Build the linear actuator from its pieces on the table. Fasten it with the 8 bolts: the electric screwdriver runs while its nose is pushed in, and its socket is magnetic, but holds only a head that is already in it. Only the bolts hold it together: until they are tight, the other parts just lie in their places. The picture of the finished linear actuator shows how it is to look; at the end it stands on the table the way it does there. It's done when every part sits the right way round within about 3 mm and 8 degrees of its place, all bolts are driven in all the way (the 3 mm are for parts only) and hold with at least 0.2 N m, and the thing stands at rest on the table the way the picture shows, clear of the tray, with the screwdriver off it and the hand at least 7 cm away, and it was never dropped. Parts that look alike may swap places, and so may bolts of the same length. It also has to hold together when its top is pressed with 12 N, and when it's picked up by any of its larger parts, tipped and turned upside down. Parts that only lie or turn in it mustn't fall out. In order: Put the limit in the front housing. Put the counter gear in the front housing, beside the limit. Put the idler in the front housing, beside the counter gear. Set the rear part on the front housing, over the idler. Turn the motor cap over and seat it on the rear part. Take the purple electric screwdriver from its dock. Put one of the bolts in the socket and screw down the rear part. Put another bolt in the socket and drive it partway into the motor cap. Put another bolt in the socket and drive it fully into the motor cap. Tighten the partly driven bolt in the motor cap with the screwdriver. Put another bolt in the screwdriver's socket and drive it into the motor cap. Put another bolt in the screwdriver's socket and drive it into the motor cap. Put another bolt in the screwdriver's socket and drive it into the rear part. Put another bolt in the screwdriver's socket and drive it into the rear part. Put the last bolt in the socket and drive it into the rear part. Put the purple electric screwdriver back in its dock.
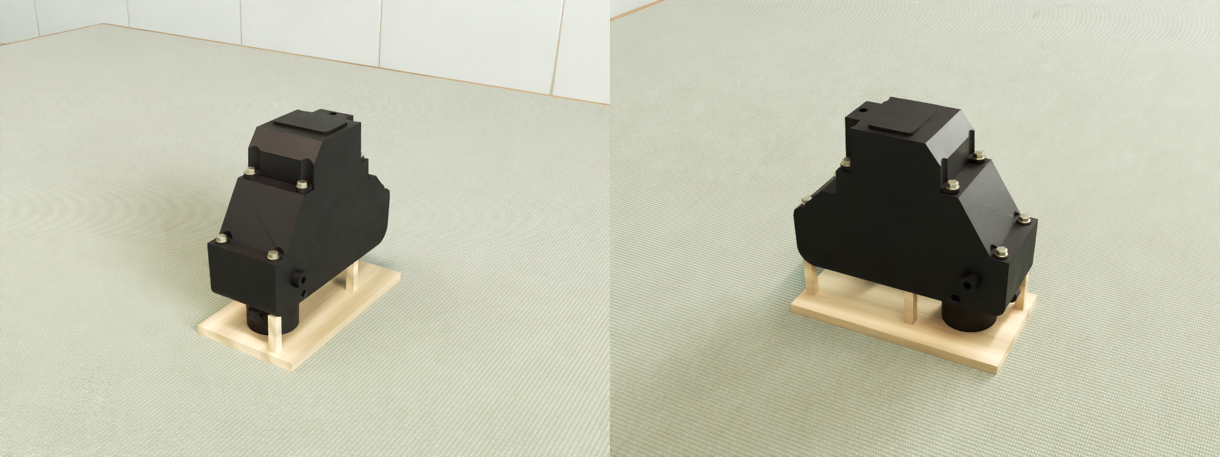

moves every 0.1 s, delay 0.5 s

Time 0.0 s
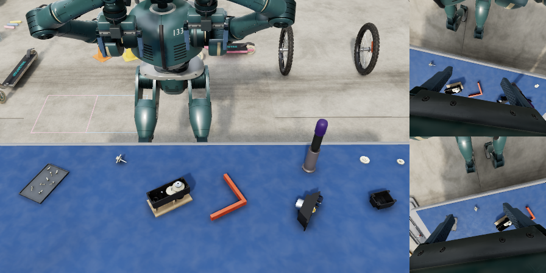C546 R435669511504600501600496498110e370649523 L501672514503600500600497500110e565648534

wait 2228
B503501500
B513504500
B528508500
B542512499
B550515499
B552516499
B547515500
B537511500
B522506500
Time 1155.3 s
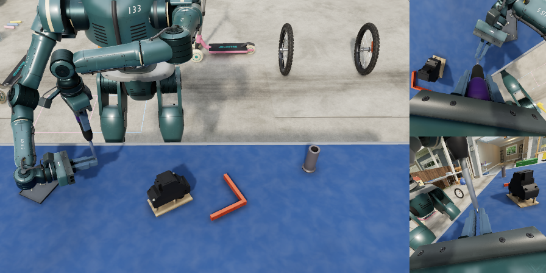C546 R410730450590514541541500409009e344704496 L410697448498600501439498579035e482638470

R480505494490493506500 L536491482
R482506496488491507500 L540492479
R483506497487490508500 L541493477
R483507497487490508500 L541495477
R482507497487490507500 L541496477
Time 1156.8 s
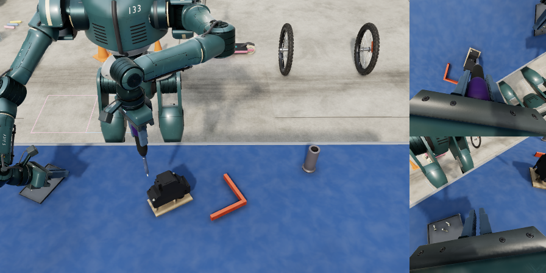C546 R384738444559563550576477439009e341689486 L458686421498600501439498579035e511636474

R480504493487490508500
R481504492487490507500 L500500500
R482504492487490507500
R482505493487491508500
R483504492487491507500
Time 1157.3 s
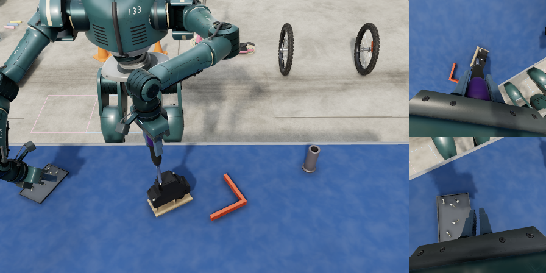C546 R373742441540582541589476461009e335687488 L466690416498600501439498579035e515638475

R483504492487490507500
R482504492487490508500
R482503493487491507500
R484503494488492506500
R488502496491494505500
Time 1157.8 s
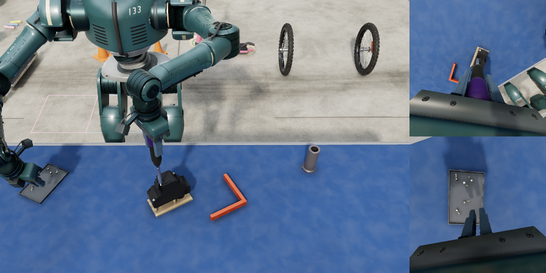C546 R363745438521595525597483483009e328684491 L466690416498600501439498579035e515638475

R493501497495496503500
R496500499498498502500
hold
R500500500
hold
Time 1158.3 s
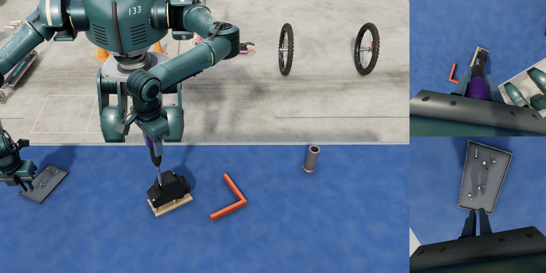C546 R353748434506600504600494503009e321682496 L466690416498600501439498579035e515638475

hold
hold
hold
hold
hold
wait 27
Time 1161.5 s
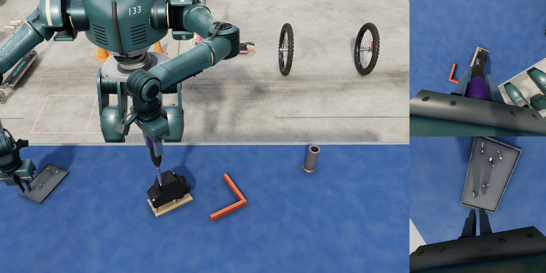C546 R352748434503600501600496505009e320681497 L466690416498600501439498579035e515638475

hold
hold
hold
hold
hold
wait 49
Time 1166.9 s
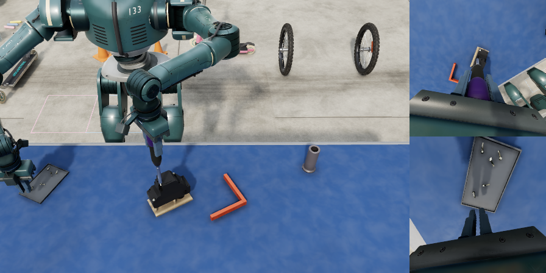C546 R352748434503600501600496505009e320681497 L466690416498600501438498579035e515638475

hold
hold
hold
hold
hold
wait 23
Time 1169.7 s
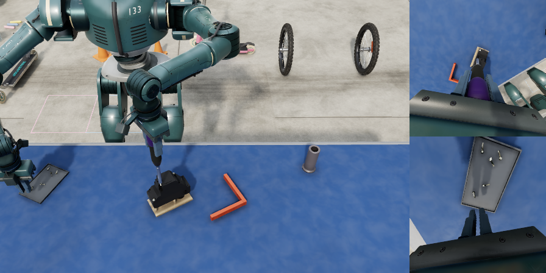C546 R352748434503600501600496505009e320681497 L466690416498600501438498579035e515638475

hold
hold
hold
hold
hold
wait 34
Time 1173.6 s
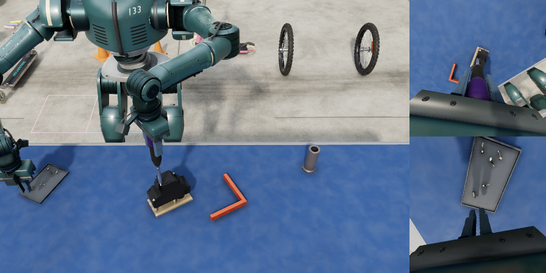C546 R352748434503600501600496505009e320681497 L466690416498600501438498579035e515638475

hold
hold
hold
hold
hold
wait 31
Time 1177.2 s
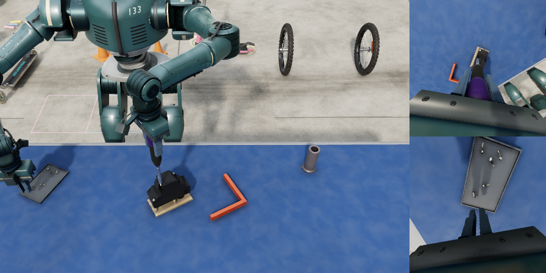C546 R352748434503600501600496505009e320681497 L466690416498600501438498579035e515638475

hold
hold
hold
hold
hold
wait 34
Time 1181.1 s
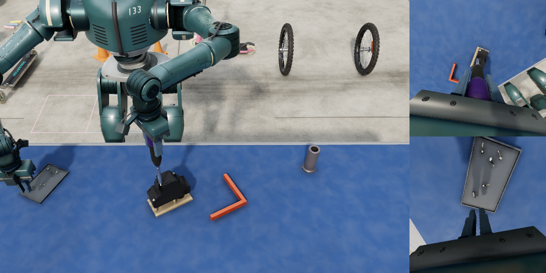C546 R352748434503600501600496505009e320681497 L466690416498600501438498579035e515638475

hold
hold
hold
hold
hold
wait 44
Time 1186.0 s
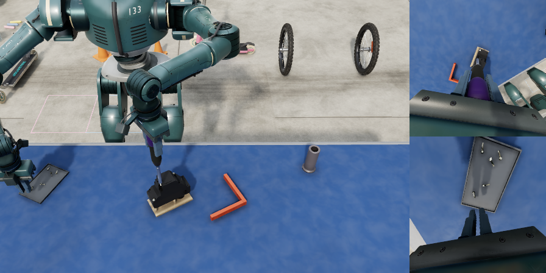C546 R352748434503600501600496505009e320681497 L466690416498600501438498579035e515638475

hold
hold
hold
hold
hold
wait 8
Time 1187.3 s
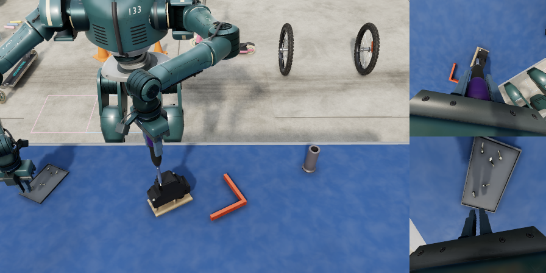C546 R352748434503600501600496505009e320681497 L466690416498600501438498579035e515638475

hold
hold
hold
hold
hold
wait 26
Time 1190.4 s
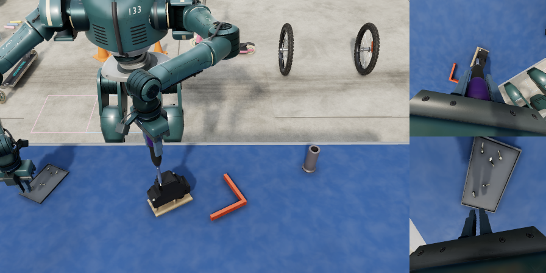C546 R352748434503600501600496505009e320681497 L466690416498600501438498579035e515638475

hold
hold
hold
hold
hold
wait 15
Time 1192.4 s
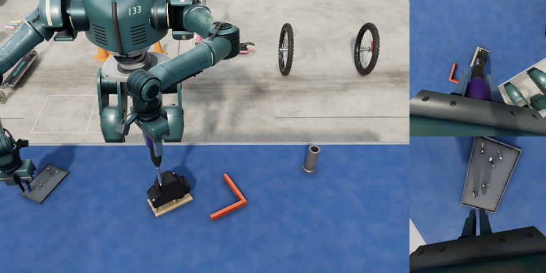C546 R352748434503600501600496505009e320681497 L466690416498600501438498579035e515638475

hold
hold
hold
hold
hold
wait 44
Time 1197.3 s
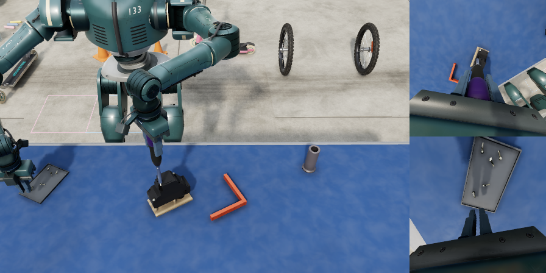C546 R352748434503600501600496505009e320681497 L466690416498600501438498579035e515638475

hold
hold
hold
hold
hold
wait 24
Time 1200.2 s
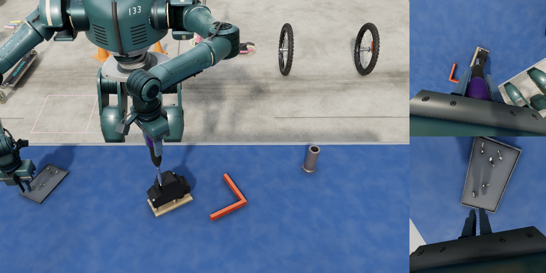C546 R352748434503600501600496505009e320681497 L466690416498600501438498579035e515638475

hold
hold
hold
hold
hold
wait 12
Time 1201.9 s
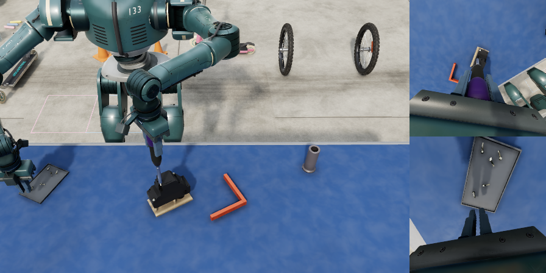C546 R352748434503600501600496505009e320681497 L466690416498600501439498579035e515638475

hold
hold
hold
hold
hold
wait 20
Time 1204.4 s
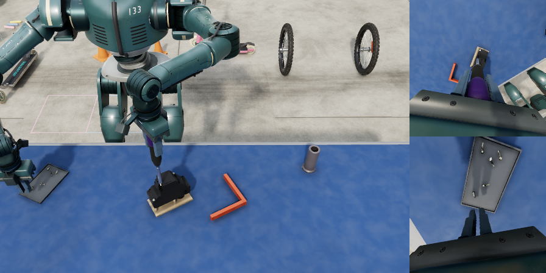C546 R352748434503600501600496505009e320681497 L466690416498600501439498579035e515638475

hold
hold
hold
hold
hold
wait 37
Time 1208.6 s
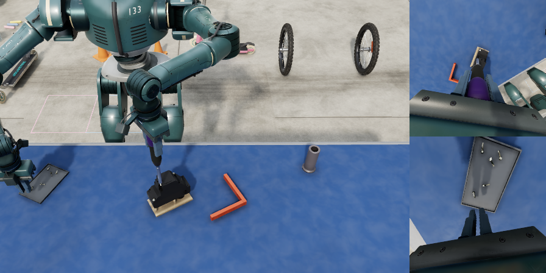C546 R352748434503600501600496505009e320681497 L466690416498600501438498579035e515638475

hold
hold
hold
hold
hold
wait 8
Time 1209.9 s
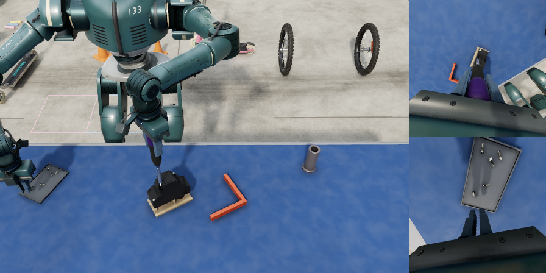C546 R352748434503600501600496505009e320681497 L466690416498600501438498579035e515638475

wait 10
L499499500
L499500500
L499502500
L499504500
L499504501
L500504501
L501504500
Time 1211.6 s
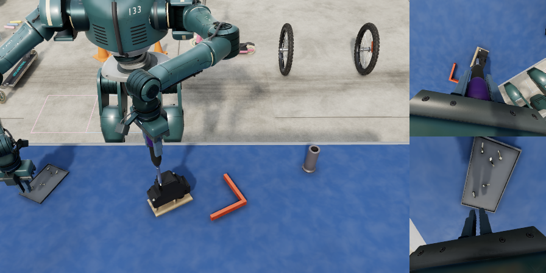C546 R352748434503600501600496505009e320681497 L466690416498600501439498579035e515638475

L500505500
L500505500
L500504500
L500503500
L500503500
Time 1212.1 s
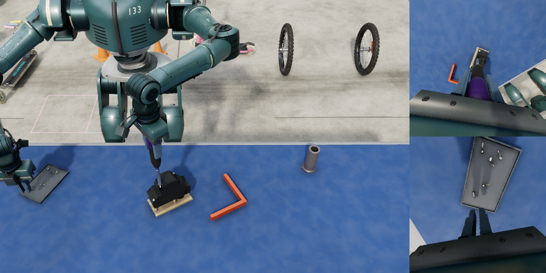C546 R352748434504600501600496505009e320681497 L466693416498600501439498579035e515639475

L500503500
L500502501
L500501501
L500501500
L500501500
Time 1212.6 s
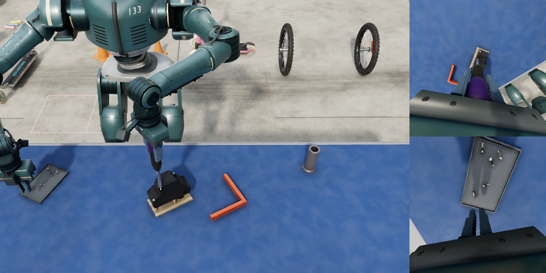C546 R352748434503600501600496505009e320681497 L466696416498600501439498579035e515640475

L500501501
L500501501
L500502501
L500502500
L500502500
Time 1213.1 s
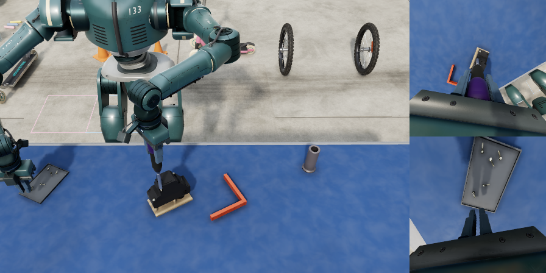C546 R352748434503600501600496505009e320681497 L466698416498600501438498579035e515641475

L500502499
L500499500
hold
hold
hold
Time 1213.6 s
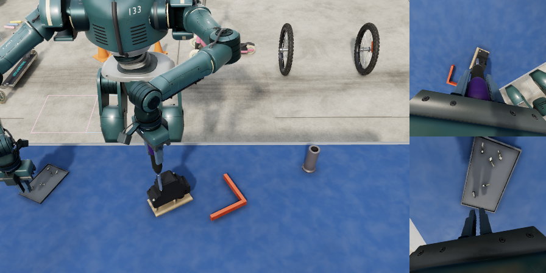C546 R352748434503600501600496505009e320681497 L466699416498600501438498579035e516642475

hold
hold
hold
hold
hold
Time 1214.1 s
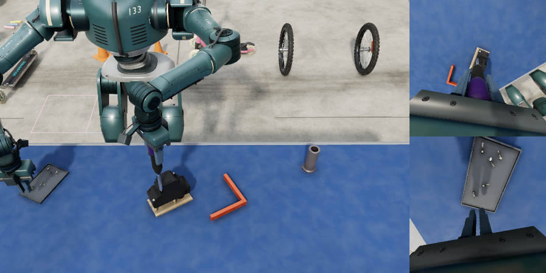C546 R352748434503600501600496505009e320681497 L466699416498600501439498579035e515642474

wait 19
L500500500
L499500499
L498500499
hold
hold
L501499500
hold
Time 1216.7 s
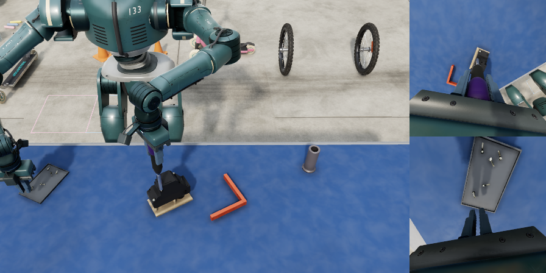C546 R352748434504600501600496505009e320681497 L466699416498600501439498579035e515642474

hold
hold
hold
hold
hold
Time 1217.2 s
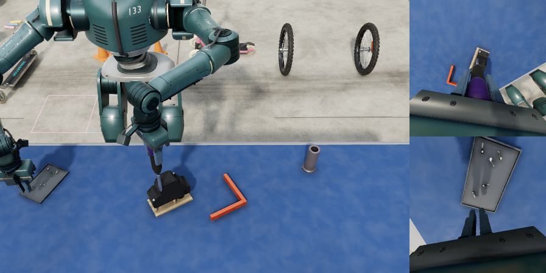C546 R352748434504600501600496505009e320681497 L466699416499600501439498579035e515642474

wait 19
L500500500
L500502500
L500504500
L500505500
hold
hold
hold
L500504500
L500505500
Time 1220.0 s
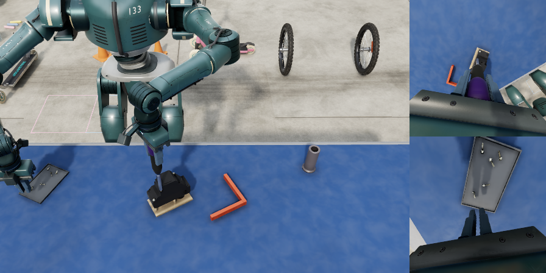C546 R352748434504600501600496505009e320681497 L466700416498600501438498579035e515642474

L500506500
hold
L500506500
hold
L500506500
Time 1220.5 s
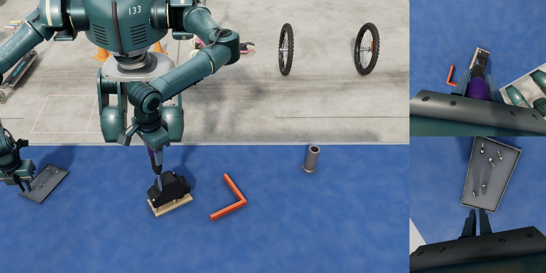C546 R352748434504600501600496505009e320681497 L466700416499600501438498579035e515642474

hold
L500506499
hold
L500507500
hold
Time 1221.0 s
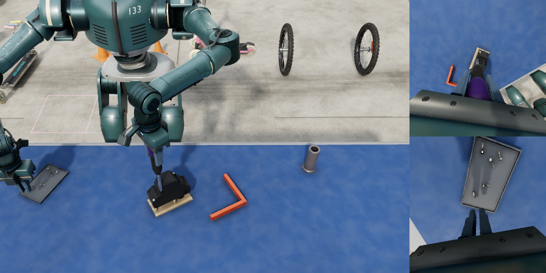C546 R352748434504600501600496505009e320681497 L466700416499600501438499579035e515643474

hold
hold
hold
hold
hold
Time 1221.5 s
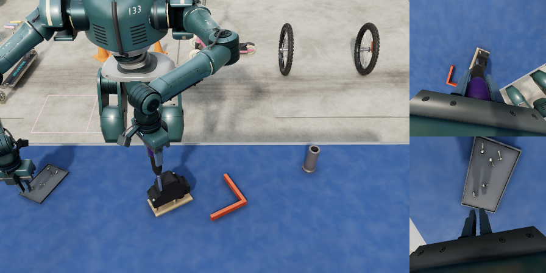C546 R352748434504600501600496505009e320681497 L466701416499600501438499579035e515643474

hold
hold
hold
L500507500
hold
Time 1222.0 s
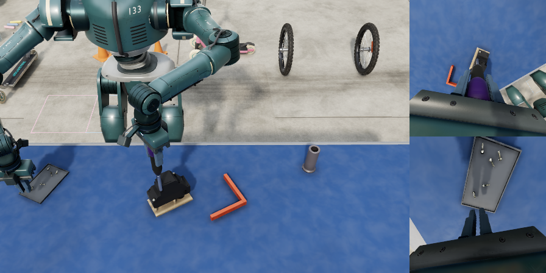C546 R352748434504600501600496505009e320681497 L466701416499600501438499579035e515643474

hold
hold
hold
hold
hold
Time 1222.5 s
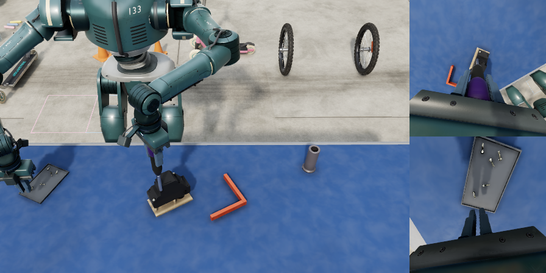C546 R352748434504600501600496505009e320681497 L466701416499600501438499579035e515643474

hold
L500507500
hold
hold
hold
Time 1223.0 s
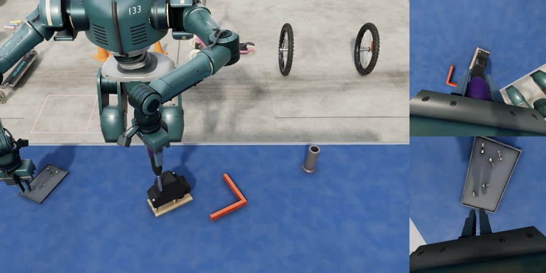C546 R352748434504600501600496505009e320681497 L466701416499600501438499579035e515643474

hold
hold
hold
hold
L500507499
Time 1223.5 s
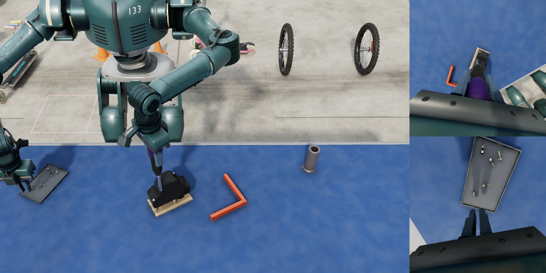C546 R352748434504600501600496505009e320681497 L466701416499600501438499579035e515643474

hold
hold
hold
hold
hold
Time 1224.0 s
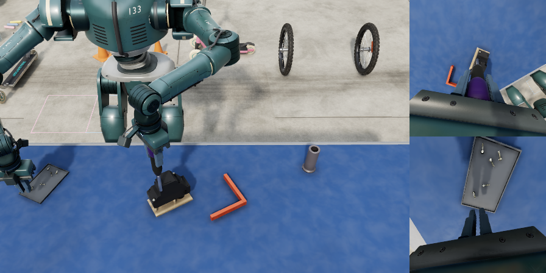C546 R352748434504600501600496505009e320681497 L466701416499600501438499579035e515643474

hold
hold
hold
L500507500
hold
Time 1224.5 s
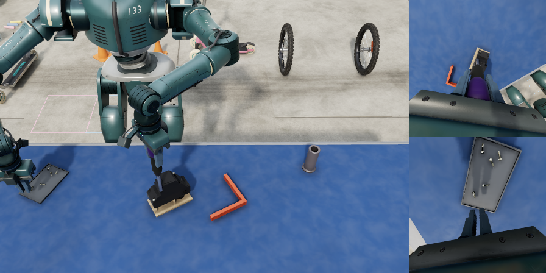C546 R352748434504600501600496505009e320681497 L466701416499600501438498579035e515643474

hold
hold
hold
hold
hold
